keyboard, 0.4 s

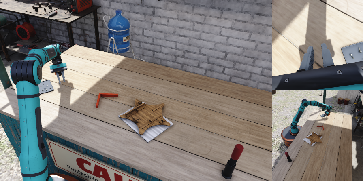R -504 908 1280, 25 79 -56, -91 0 -40, 20. Base. Camera 1732, 1 61 79, 100 -2 0

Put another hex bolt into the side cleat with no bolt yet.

> a85 f12 w25 k2 q8 l1
